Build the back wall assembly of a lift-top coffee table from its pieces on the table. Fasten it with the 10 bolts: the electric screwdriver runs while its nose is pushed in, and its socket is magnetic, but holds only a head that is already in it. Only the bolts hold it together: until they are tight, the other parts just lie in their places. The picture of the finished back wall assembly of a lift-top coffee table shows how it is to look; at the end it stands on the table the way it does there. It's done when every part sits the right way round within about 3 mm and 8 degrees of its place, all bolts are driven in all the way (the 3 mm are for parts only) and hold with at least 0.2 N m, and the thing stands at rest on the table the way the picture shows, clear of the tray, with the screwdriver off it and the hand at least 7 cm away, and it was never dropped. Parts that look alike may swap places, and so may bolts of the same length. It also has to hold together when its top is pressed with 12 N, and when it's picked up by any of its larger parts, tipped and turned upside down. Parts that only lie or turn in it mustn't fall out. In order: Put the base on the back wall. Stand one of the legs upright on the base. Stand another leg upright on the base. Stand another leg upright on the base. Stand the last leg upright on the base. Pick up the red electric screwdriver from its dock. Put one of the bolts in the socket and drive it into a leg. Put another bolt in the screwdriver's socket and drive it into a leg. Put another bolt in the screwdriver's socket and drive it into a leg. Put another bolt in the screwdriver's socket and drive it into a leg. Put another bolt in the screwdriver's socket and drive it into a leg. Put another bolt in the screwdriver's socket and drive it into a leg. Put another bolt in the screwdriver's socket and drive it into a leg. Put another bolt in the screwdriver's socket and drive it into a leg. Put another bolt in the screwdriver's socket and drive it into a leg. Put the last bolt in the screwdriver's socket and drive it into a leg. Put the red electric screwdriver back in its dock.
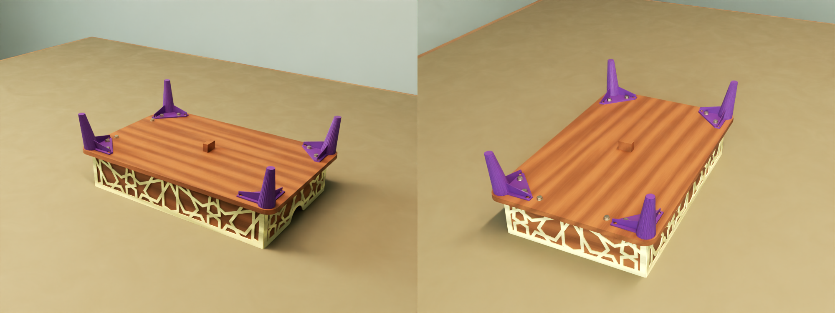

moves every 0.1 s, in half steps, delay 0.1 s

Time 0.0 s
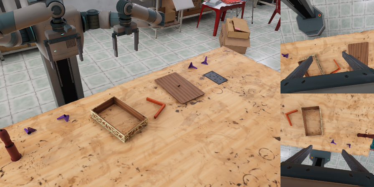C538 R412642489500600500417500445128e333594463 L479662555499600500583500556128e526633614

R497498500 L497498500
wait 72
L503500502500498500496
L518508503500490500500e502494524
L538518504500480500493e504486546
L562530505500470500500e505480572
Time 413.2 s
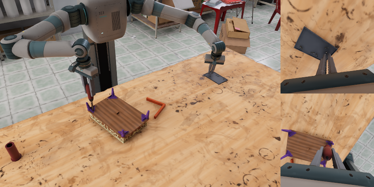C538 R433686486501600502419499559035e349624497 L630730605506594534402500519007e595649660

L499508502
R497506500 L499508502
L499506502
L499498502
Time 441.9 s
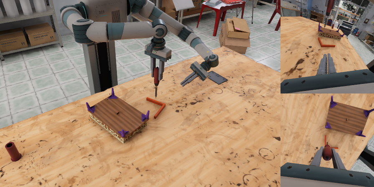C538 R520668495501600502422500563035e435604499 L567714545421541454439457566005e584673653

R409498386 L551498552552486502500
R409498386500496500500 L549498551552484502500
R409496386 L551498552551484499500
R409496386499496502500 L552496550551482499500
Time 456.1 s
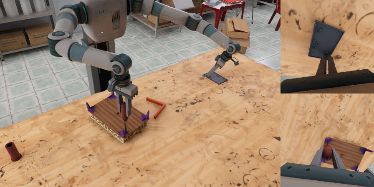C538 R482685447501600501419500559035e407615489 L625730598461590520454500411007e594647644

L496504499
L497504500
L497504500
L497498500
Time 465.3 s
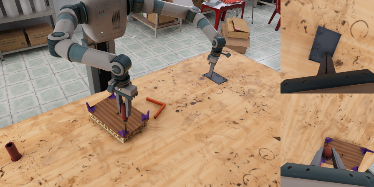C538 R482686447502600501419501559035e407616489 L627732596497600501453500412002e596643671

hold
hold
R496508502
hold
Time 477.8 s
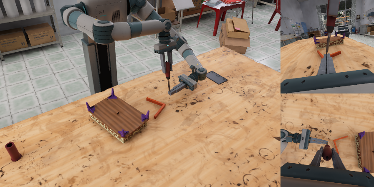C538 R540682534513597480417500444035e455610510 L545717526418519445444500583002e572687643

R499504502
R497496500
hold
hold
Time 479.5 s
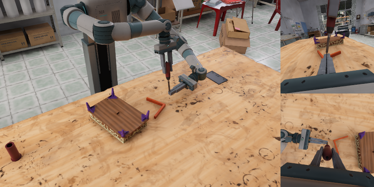C538 R540683534513597479417499444035e456610510 L545717526418519445444500583002e572687643

R502496494504500501500
R506496489511500506500
R510494480517500511500
R516494472523500516500
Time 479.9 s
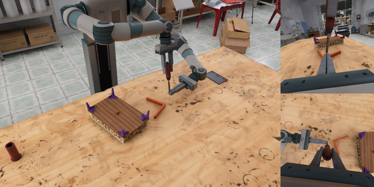C538 R541682533511598482417499444035e456610510 L545718526419519445444500583002e572687643

R520494468529500518500
R519496469528506516500
R512498479520522510500
R505498491510536503500
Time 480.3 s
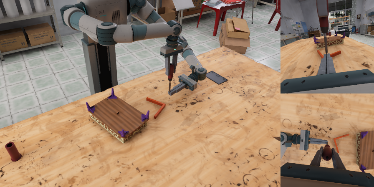C538 R544682528501600497416499445035e459613512 L545718526419519445444500583002e572687643

R498498499503548500500
R497498500500552497500
R497498500498554499500
R497498500500556500500
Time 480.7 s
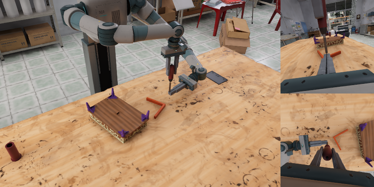C538 R545682527500600500406500467035e460613513 L545717526419519445444500583002e572687643

R497496500500556500500
R497498500500556500500
R497496500500556500500
R497498500500556500500
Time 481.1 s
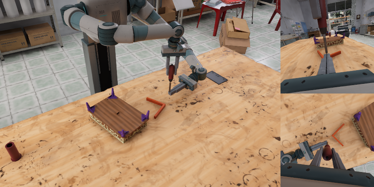C538 R545682527500600500400500495035e461613513 L545717526418519445444500583001e572687643

R497498500500554500500
R497498500498554499500
R494496501498554499500
R494496501500556500500
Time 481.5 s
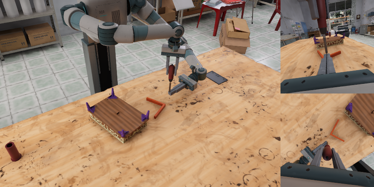C538 R545682527500600500403500524035e461613513 L545718526418519445444500583001e572687643

R496496499500556500500
R496498499499556502500
R497498500499554502500
R496498502499548502500
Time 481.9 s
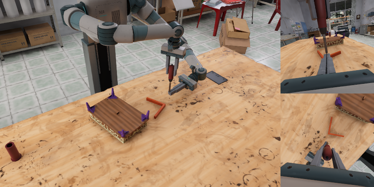C538 R545682527500600500414500551035e460613513 L545717526418519445444500583002e572687643

R494498501499534502500
L499496502
hold
hold
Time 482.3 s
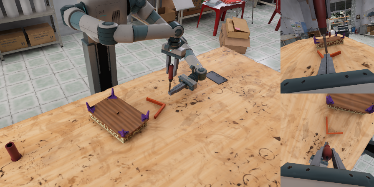C538 R545682527500600500425501566035e460613513 L545718526418519445444500583001e572687643

hold
hold
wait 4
R494496501
R496494502
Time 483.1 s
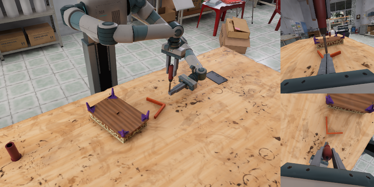C538 R545682527501600500425501566035e460613513 L545717526418519445444500583001e572687643

R496492502
hold
hold
hold
hold
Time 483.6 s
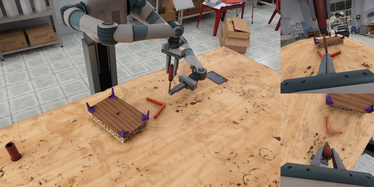C538 R545682527501600500425501566035e460612513 L545717526418519445444500583001e572687643

hold
hold
L499500502500500500514
L499500502500500500505
hold
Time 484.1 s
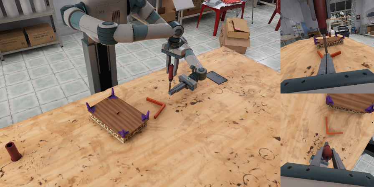C538 R545682527500600500425501566035e460612513 L545717526418519445444500583007e572687643

hold
hold
R497488500
R496480502
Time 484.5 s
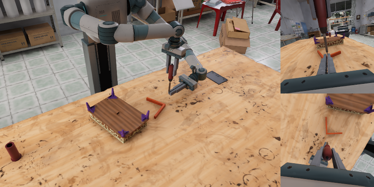C538 R545682527499600499425500566035e461612514 L545718526418519445444500583004e572687643

R496472502
R496468502
R496466499 L502498504
R496468499 L507496508
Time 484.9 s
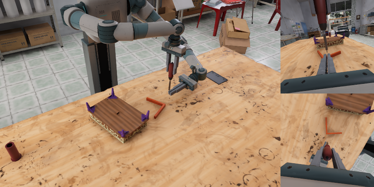C538 R545678527499600499425500566035e461611514 L545717526418518445444500583004e572687643

R497474500 L516496512
L522498517
L518498516
L511498511
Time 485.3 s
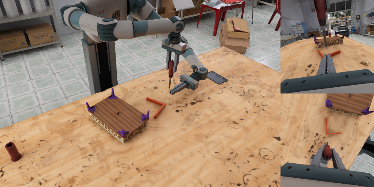C538 R545675527499600500425500566035e461609514 L548717528418519445444500583004e573687643

hold
hold
hold
hold
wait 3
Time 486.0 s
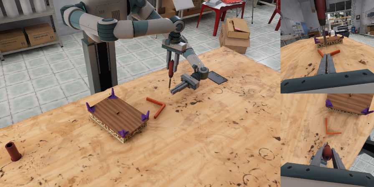C538 R545675527499600500425500566035e461608514 L549718529418519445444500583004e573687644

hold
hold
hold
hold
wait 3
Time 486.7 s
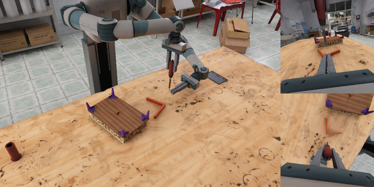C538 R545675527499600500425500566035e461608514 L549717529418519445444500583004e573687644

hold
hold
hold
hold
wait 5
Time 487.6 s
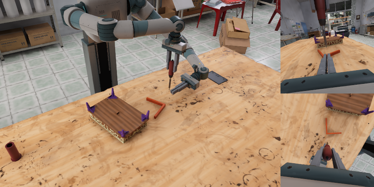C538 R545675527499600500425500566035e461608514 L549718529418519445444500583004e573687644

hold
hold
hold
hold
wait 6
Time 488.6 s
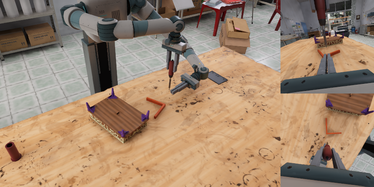C538 R545675527499600500425500566035e461608514 L549718529418519445444500583004e573687644

hold
hold
hold
hold
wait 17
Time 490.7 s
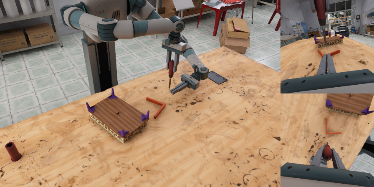C538 R545675527499600500425500566035e461608514 L549718529418519445444500583004e573687644

hold
hold
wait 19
R494484498 L505492506500500497500
R489462491 L522480517501500496500
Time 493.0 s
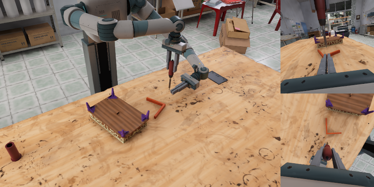C538 R545675527499600500425500566035e461608514 L549717529418519445444500583004e573687644

R472448474 L542472530500500487500
R449450448501498498500 L557474541497500475500
R427466421 L566482549495500461500
R415484401501496498500 L569492551494500452500
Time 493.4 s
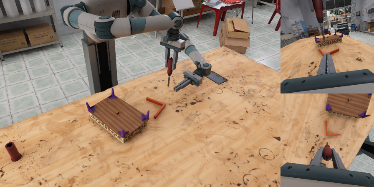C538 R541669523500600499425500566035e458605512 L555715533420524445444504583004e576684648

R410496395 L571496552495502448500
R407502395500496500500 L574498555495502448500
R404504398502496501500 L578498556498504448500
R403504397 L581500555498506448500
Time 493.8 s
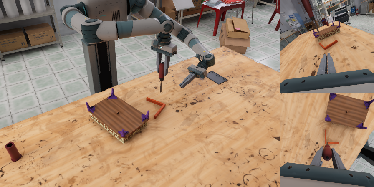C538 R528668507501600500423500564035e444605503 L566714541429543445448521583004e583676657

R401504396500496500500 L581500555499506446500
R402502391500496500500 L580502554499508446500
R403502390 L581500555499508446504
R402500388500496500500 L581498555500510447500
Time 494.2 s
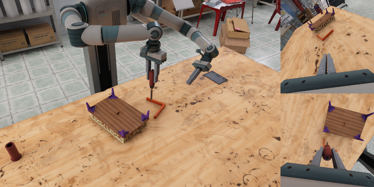C538 R514669491500600501422500563035e430607496 L579715549441561446459535584004e587668665

R402500388 L583496557500510447500
R403500387500496500500 L584494555502510448500
R402500388 L584496555502512448500
R402502391500496500500 L584496555503512447500
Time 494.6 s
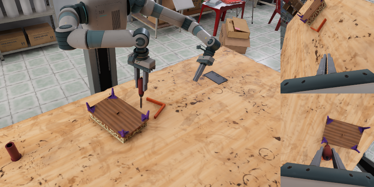C538 R500670474501600501421500561035e417608492 L592715558457575449474544586005e590660672

R401502393 L584496555505512448500
R402502394500496500500e449504491 L581494555505514448500
R409508399 L583496557508514448500
R421520409 L581496558509514449500
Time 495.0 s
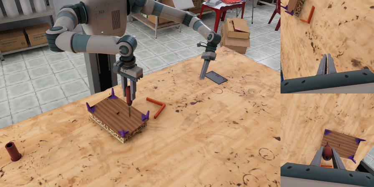C538 R485671458501600502420499560035e407610490 L604714566476585453492547588005e592654678

R438538429 L584496558509514449500
R457552454 L584494558511514450500
R476550476 L583492559512516449503
R489536491 L583490559514516450500
